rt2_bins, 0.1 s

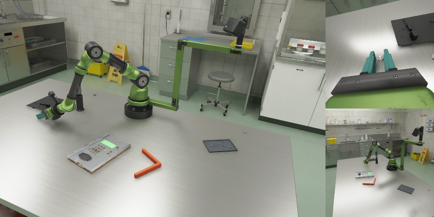R 320 -433 18, 3 -88 -47, -100 -4 0, 25. Camera 1200 601 703, -84 -31 -44, -38 92 7

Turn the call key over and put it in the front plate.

0 128 128 128 128 128 128 195
